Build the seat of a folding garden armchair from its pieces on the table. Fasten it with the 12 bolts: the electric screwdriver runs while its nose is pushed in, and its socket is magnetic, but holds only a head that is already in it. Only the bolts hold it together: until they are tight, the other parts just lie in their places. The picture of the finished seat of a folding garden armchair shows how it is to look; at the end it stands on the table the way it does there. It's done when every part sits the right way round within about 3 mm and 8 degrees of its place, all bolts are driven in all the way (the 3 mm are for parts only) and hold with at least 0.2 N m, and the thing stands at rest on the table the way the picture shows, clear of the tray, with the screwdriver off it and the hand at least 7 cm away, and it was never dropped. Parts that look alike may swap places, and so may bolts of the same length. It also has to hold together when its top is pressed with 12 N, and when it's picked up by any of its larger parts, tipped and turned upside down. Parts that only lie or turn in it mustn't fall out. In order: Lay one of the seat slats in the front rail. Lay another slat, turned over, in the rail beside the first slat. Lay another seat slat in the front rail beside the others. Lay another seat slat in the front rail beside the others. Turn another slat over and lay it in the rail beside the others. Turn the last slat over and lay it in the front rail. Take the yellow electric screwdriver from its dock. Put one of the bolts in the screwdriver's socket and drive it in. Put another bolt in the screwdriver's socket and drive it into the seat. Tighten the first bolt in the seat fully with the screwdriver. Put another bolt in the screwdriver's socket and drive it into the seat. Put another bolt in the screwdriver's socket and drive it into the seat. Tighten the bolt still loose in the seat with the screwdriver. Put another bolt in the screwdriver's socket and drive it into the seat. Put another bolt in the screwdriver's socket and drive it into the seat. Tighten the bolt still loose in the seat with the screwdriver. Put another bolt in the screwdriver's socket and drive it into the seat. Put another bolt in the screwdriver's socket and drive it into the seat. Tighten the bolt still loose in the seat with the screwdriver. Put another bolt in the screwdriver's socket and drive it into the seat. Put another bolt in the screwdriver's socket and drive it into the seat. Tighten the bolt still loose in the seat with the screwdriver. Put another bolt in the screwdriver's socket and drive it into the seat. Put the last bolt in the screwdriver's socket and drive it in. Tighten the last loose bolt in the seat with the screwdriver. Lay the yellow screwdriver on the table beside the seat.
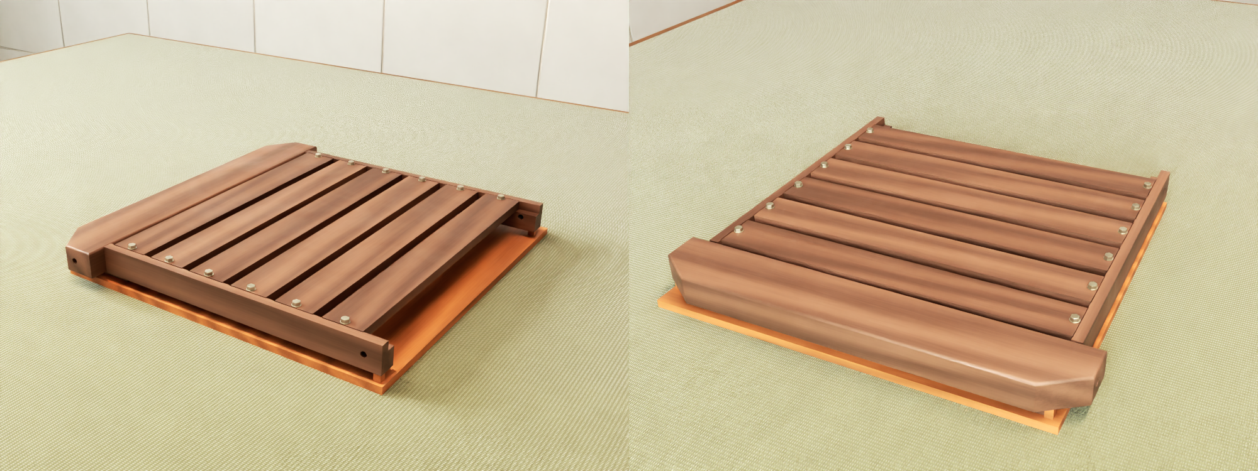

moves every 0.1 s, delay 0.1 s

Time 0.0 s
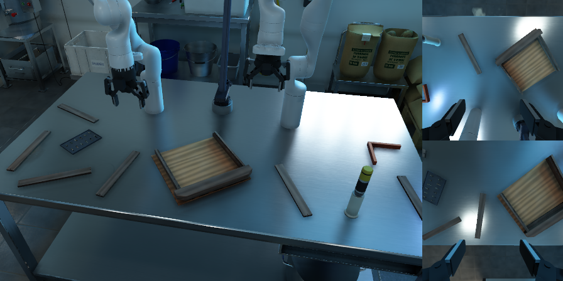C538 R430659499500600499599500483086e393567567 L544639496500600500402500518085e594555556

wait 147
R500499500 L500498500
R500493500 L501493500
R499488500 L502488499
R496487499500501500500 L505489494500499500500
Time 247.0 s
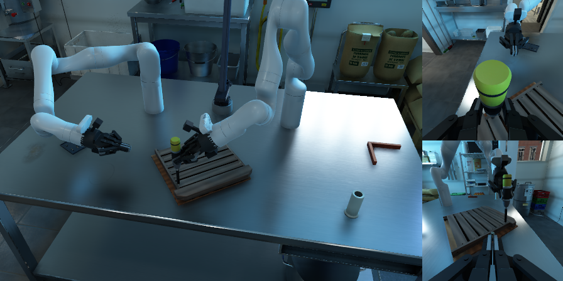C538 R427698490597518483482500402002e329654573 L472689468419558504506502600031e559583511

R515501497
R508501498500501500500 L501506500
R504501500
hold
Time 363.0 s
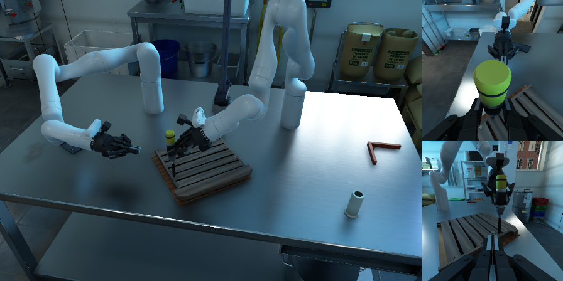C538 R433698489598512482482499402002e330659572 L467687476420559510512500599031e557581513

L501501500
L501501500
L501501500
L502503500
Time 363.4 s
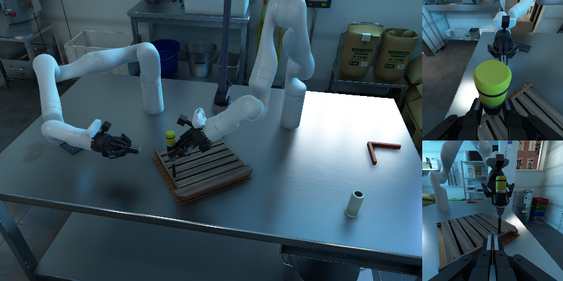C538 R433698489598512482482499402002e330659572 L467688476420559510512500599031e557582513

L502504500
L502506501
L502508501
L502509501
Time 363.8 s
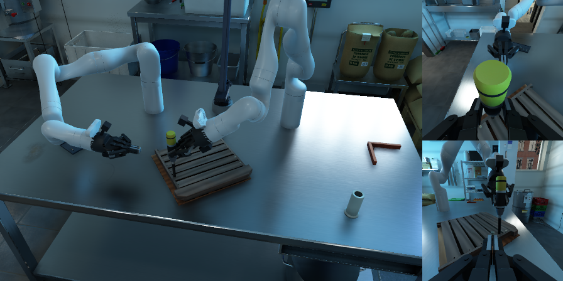C538 R433698489598512482482499402002e330659572 L467688476419558509512500599031e558582512

L502509501
L502508500
L501506500
hold
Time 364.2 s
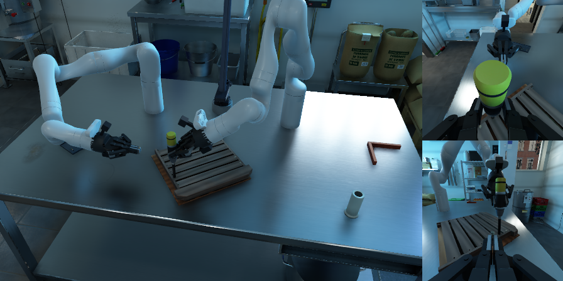C538 R433698489598512482482499402002e330659572 L467689476419558510512500599031e558582511

L502508501
hold
L502508501
L502508501
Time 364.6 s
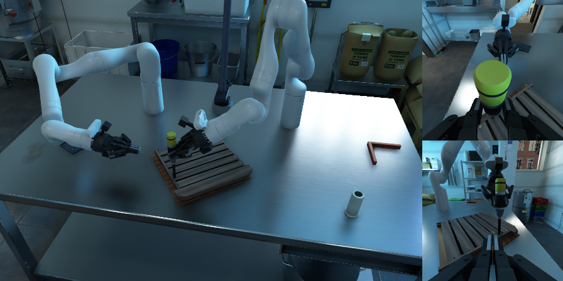C538 R433698489598512482482499402002e330659572 L467689476419558509512501599031e558582511

hold
hold
hold
hold
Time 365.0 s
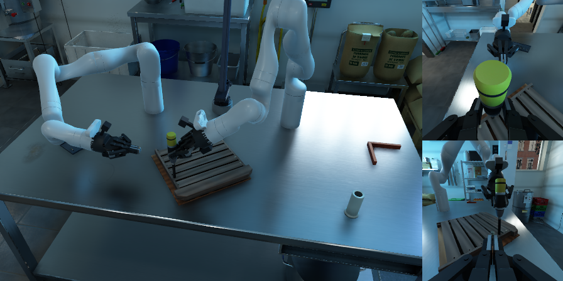C538 R433698489598512482482499402002e330659572 L467690476419558509512501599031e558583511

hold
L502507501
hold
hold
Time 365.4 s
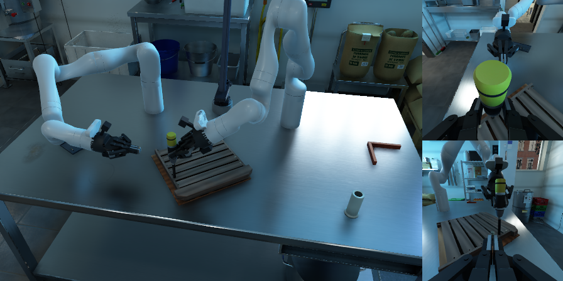C538 R433698489598512482482499402002e330659572 L467690476419558509512501599031e558583511

L501507500
L501508500
hold
hold
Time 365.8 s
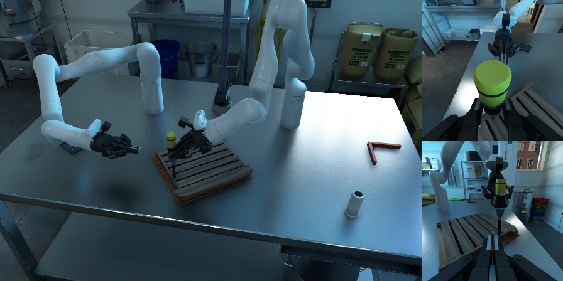C538 R433698489598512482482499402002e330659572 L467690476419558509512500599031e558583511

hold
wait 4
L501505500
L500501500
L500500499
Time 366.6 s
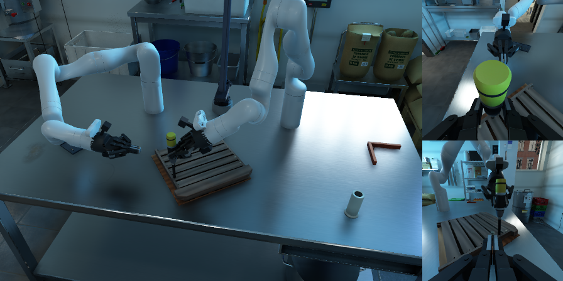C538 R433698489598512482482499402002e330659572 L467689476419558510512500599031e557582512

hold
hold
hold
hold
hold
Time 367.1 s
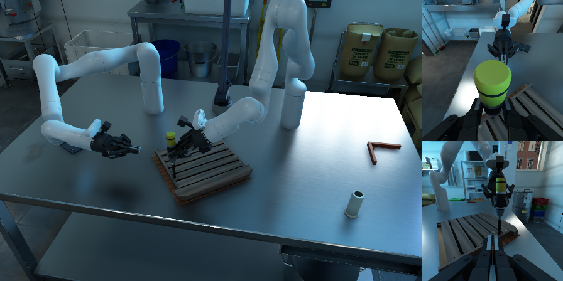C538 R433698489598512482482499402002e330659572 L467689476419558510512500599031e557582512

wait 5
L501502500
L500500499
L500499499
hold
L501498499
L501498499
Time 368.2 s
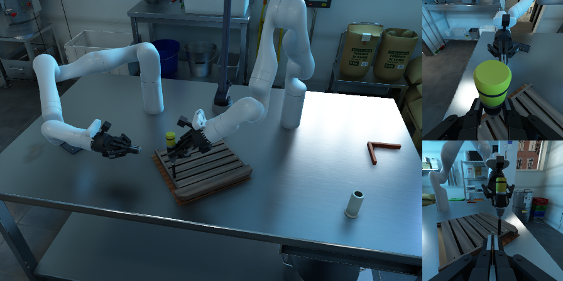C538 R433698489598512482482499402002e330659572 L467689476420559510512500599031e557582512

L501497499
hold
L501496499
hold
L501496500
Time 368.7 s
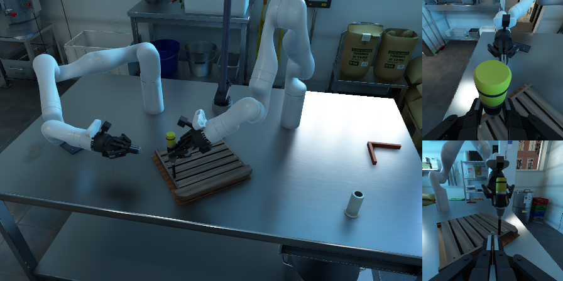C538 R433698489598512482482499402002e330659572 L467689476419558510512499599031e558582512

hold
L499499503
L499498501
L499497499
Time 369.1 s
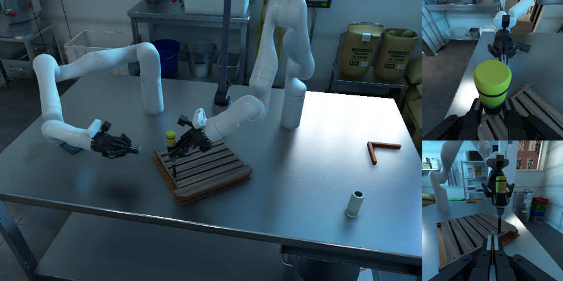C538 R433698489598512482482499402002e330659572 L467688476420559509512500599031e558581513

hold
hold
hold
hold
hold
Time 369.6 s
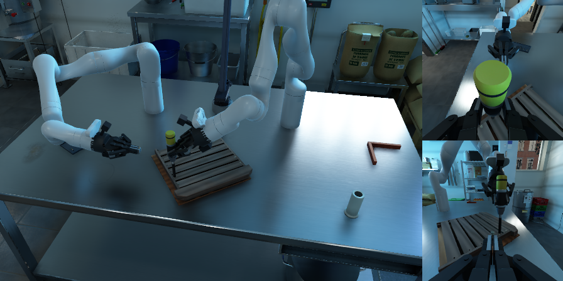C538 R433698489598512482482499402002e330659572 L467688475420559510512500599031e557581513

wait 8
L500498500
L501496500
L501494500
L501493500
L500490501
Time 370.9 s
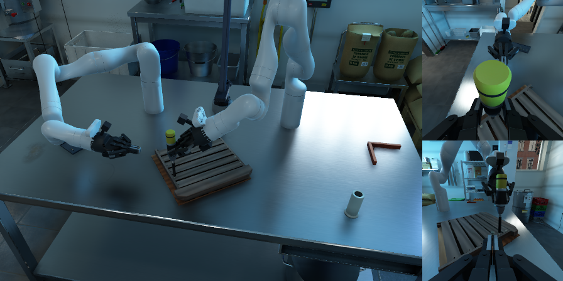C538 R433698489598512482482499402002e330659572 L467686475420559509512500599031e558580514

L499485501
L497476502
L493469503
L483466506e495487521
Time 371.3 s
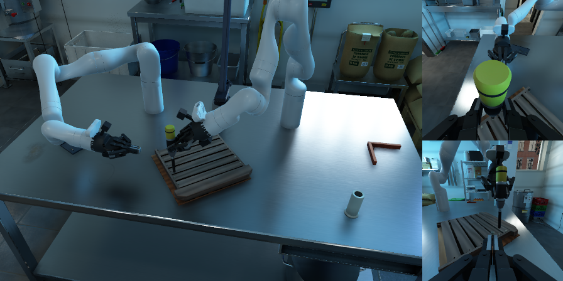C538 R433698489598512482482499402002e330659572 L466678476420559509512500599031e559576519

L473468510500499500500
L466469513
L464469513
L464470512
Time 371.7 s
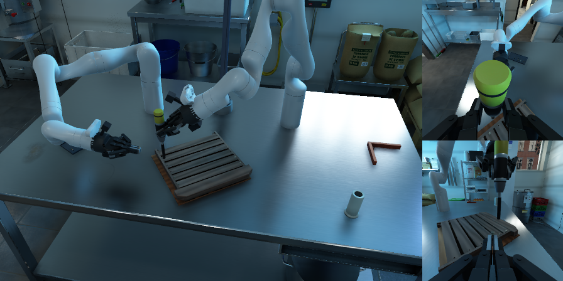C538 R433698489598512482482499402002e330659572 L455665480420559509511500599031e555573527

L463471513
L466477513500499501500
L470485513
L481499509
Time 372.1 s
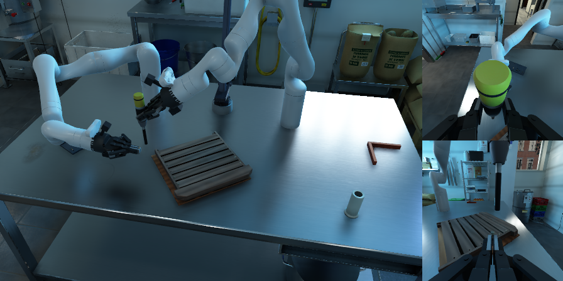C538 R433698489598512482482499402002e330659572 L440655486420559509510500599031e549572532

L491509504
L499513501
L500508502
hold
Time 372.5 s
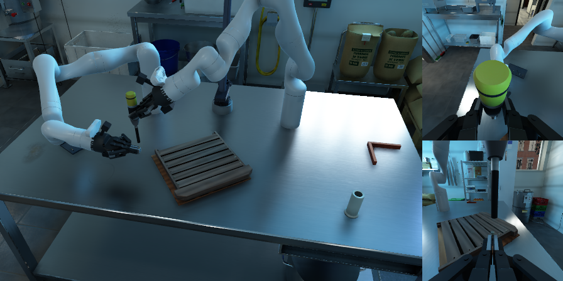C538 R433698489598512482482499402002e330659572 L436658488419558508510499599031e548573531

hold
hold
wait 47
L500502500
L500507500
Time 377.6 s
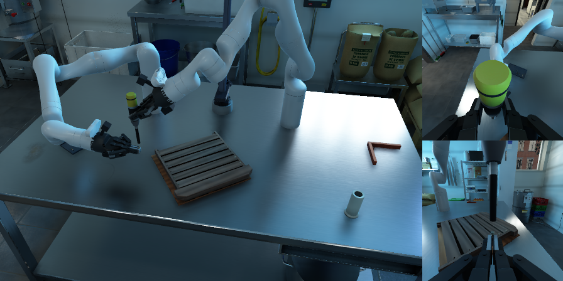C538 R433698489598512482482499402002e330659572 L436658488419558508510500599031e548573531

L501510500
L501509500
L500506500
L499505501
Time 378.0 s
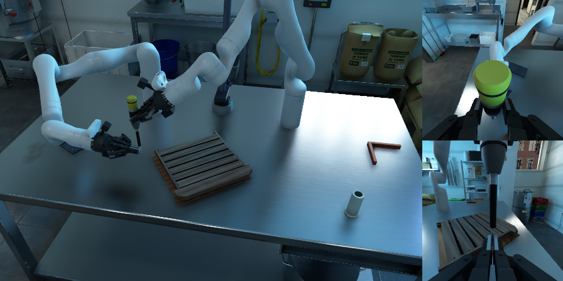C538 R433698489598512482482499402002e330659572 L436662488419558508510500600031e547575530

L499503501
L500501501
L500502501
R500499500 L500503501
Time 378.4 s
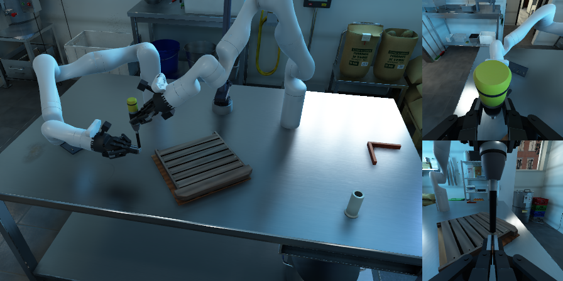C538 R433698489598512482482499402002e330659572 L436663488419558508510500599031e547575530

L500503501
L499503501
R500498500 L499504501
L498504502
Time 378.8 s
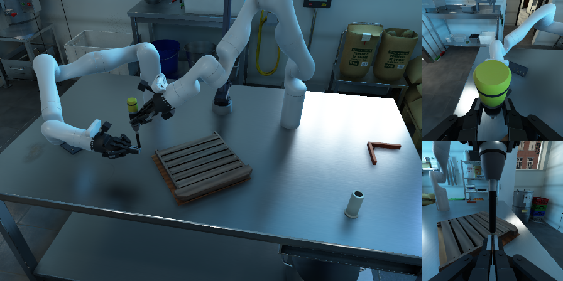C538 R433699489598512482482499402002e330658572 L436664488419558508510500600031e547575530

hold
hold
hold
hold
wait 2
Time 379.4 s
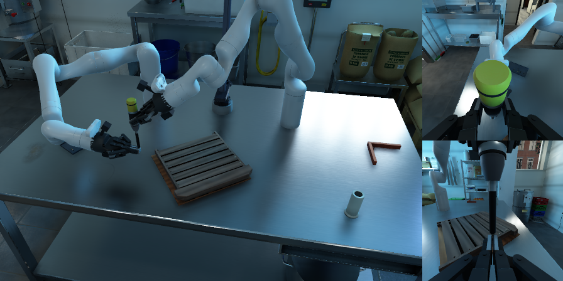C538 R433698489598512482482499402002e330658572 L436664488419558508510500600031e547575530

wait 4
L500505501
L501506501
L501508501
L501509501
L501509501
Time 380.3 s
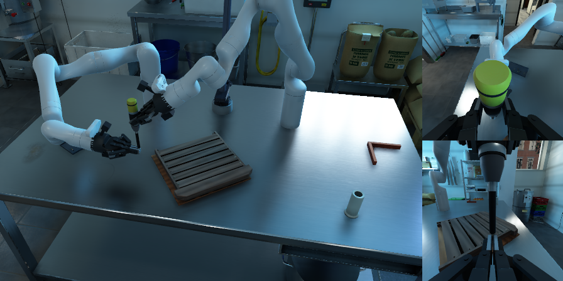C538 R433699489597513482482499402002e330658572 L436664489419558508510501600031e547575529

L501509501
hold
hold
L500503501
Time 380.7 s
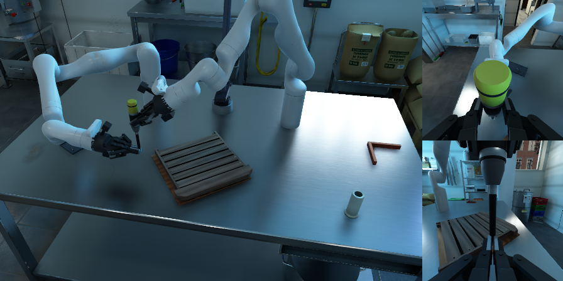C538 R433699489597512482482499402002e330658572 L436665488419557508510500599031e547576528

L500499501
L500500501
L500501500
hold
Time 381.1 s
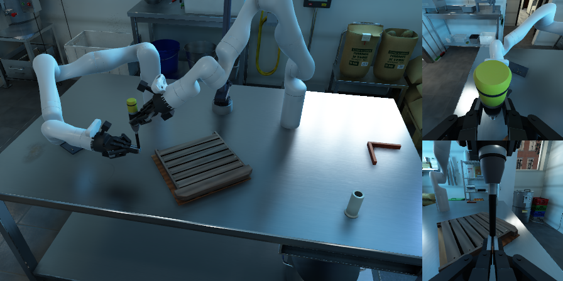C538 R433698489598512482482498402002e330658572 L435664489419558508510500600031e547575529

hold
hold
hold
hold
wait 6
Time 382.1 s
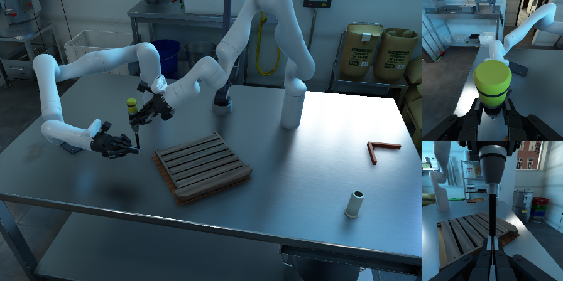C538 R433698489598512482482499402002e330658572 L435664488419558508510500600031e547575529

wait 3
R500499500500500500514
R500499500500500500505
L500500501
R500501501
L499494500
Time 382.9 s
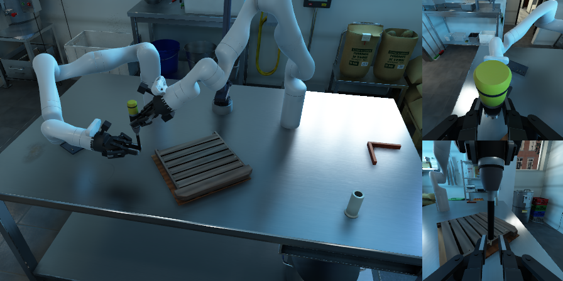C538 R433698489598512482482498402020e330658572 L436665489419558508510499599031e546576529

hold
hold
hold
hold
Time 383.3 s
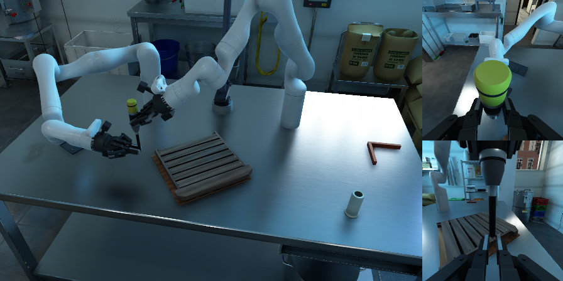C538 R433698489598512482482499402011e330658572 L436665488419558508510500599031e546575529

hold
L500498500
L500496501
L500493501
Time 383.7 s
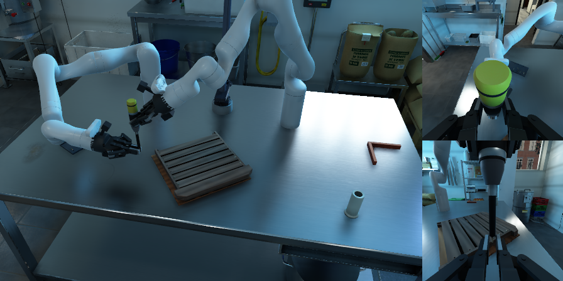C538 R433698489598512482482499402011e330658572 L436664489419558508510500599031e547575529

L500490500
R499499500 L500488498
R497499501 L500486499
R493498501 L500484500
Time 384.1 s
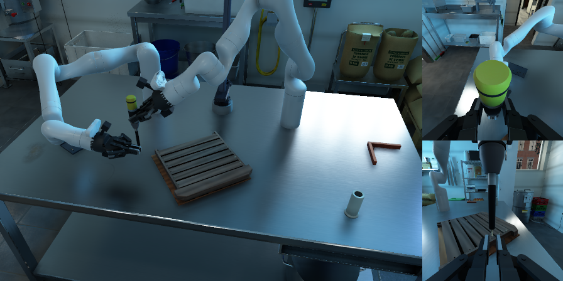C538 R432698489598512482482499402011e330658572 L436660489419558508510500599031e547574531

R488496502 L501484501
R484493503502500500500 L509486502500501500500
R481492504505501501500 L521491505500502500500
R481493504509501502500 L534499507500503500500
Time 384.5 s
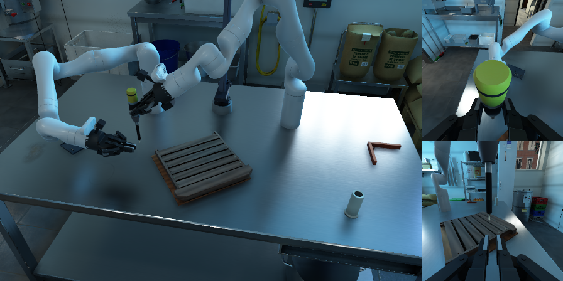C538 R426696490597513481481502402011e329655575 L440654490420559509511500599031e551571534

R482494504514502502500 L544506512500504500500
R485495505517502503500 L549509516500505501500e524488506
R486497506518503504500 L551510517500506500500
R487499506518503504500 L550511515500506500500
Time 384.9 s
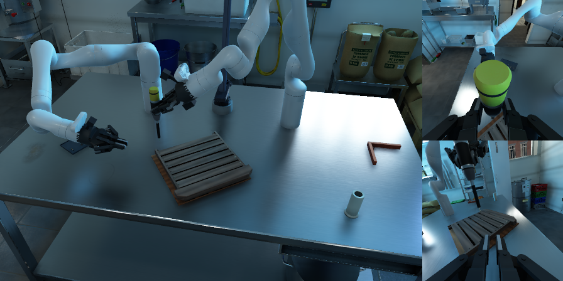C538 R419694492596522482477523405011e329642577 L459658496420558514518501598031e561566536

R488501506518504504500 L548511514500506500500
R488501505518505504504 L547512514501507499500
R488501505518505504500 L548510514501507499500
R487502506517505504500 L548510514501506500500
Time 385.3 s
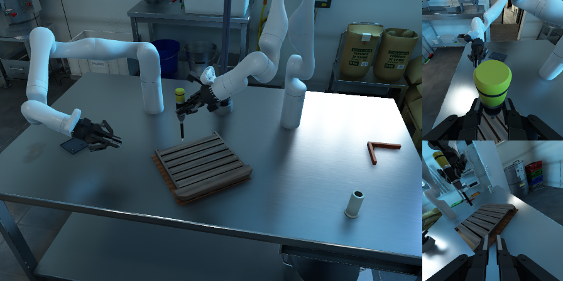C538 R414694495593532482469546417013e332629577 L479662502422558521526501597031e570563537

R488502506517506504500 L548510516500506500500
R487503507517506504500 L548512517500507499500
R489503505517506504500 L550512516500506499500
R489502504517507504500 L550513515501506500500
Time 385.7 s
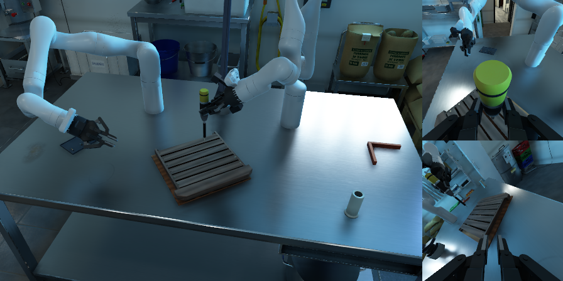C538 R408695497590541483459562434015e336619577 L500667508424559527534501594031e577561537

R489501505517508504500 L547517514501506500500
R489502506517508504500 L541521511501505499500
R490503506516508504500 L531523509501504499500
R490503506516508504500 L520523506501503500500
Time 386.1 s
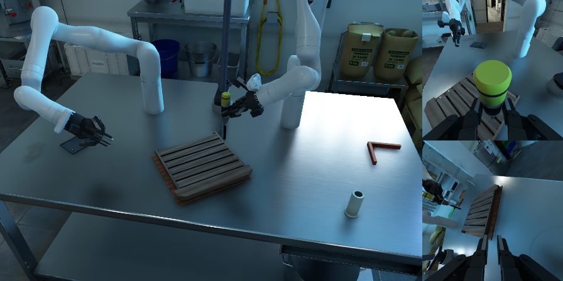C538 R404696499585550484449574456015e341609576 L517675513425559532540501592031e581563533

R489503506516509504500 L510521503501502500500
R490503505515509504500 L504517501
R489503506515510505500 L501511500
R489503506515510505500 L500507500
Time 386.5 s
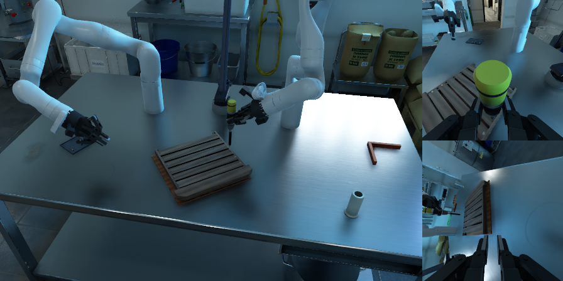C538 R399698502580559485440578482015e347601574 L519682514426558534542500591031e581567525

R489503506515510505500
R491504507515510504500
R490503506514511504500
R489503505514512505500
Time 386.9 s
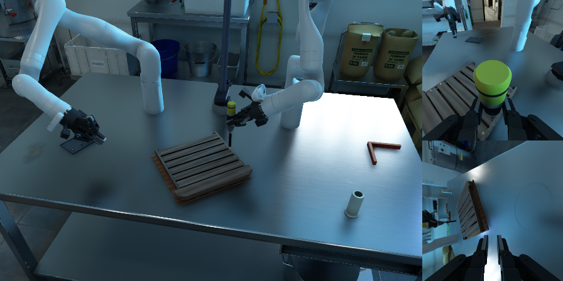C538 R395699505574566487434575508015e352594573 L519683514426558533541500591031e581567525

R490503504514512505500
R490503505513512505500
R489504506513512505500
R490502506513513505500
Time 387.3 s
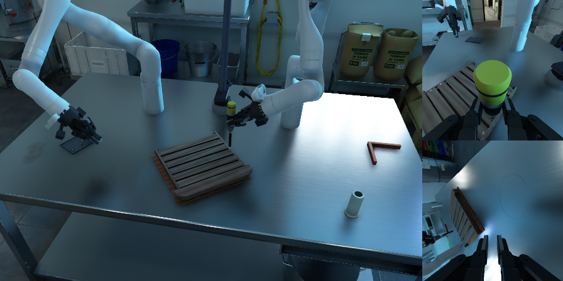C538 R390701507567574488433566534015e359588571 L519683514426558533541500591031e581567525

R491503506513513505500
R490502506512513506500
R490502506512513505500
R489502505511514505500
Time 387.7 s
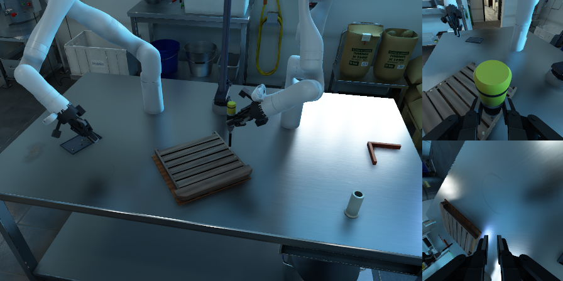C538 R386702509559580489438553558015e365583569 L519683514426558533541500591031e581567525

R489503505511514505500
R490502505511514506500
R490503506511515506500
R489502506510515506500
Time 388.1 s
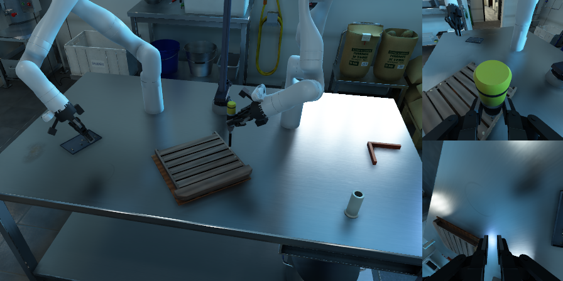C538 R381703511550586491450538578015e371579568 L519683514426558533541500591031e581567525

R489503507509515505500
R490502506509515506500
R489504506509515506500
R490503505508515506500
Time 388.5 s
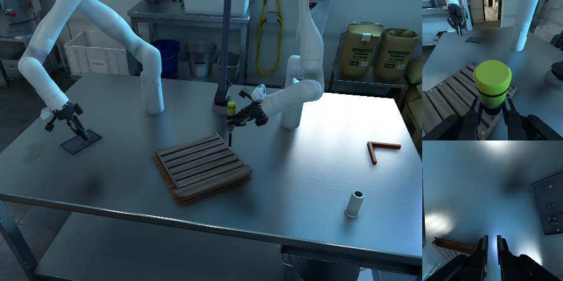C538 R377704514541591492466523591015e377576566 L519683514426558533541500591031e581567525

R489503505508516506500
R490502504508516506500
R489502505508516506500
R490503506507516506500e511495498
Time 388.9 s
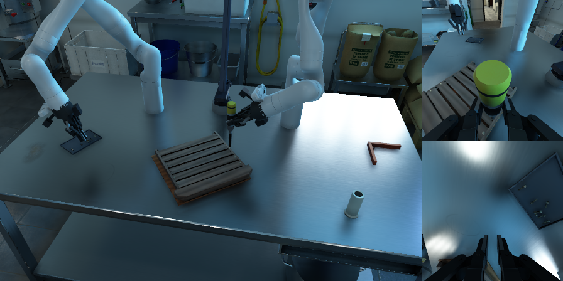C538 R372705516532595494488510599015e383574564 L519683514426558533541500591031e581567525

R489504507506517506500
R489505507506517506500
R488504507506517507500
R489504507505516507500
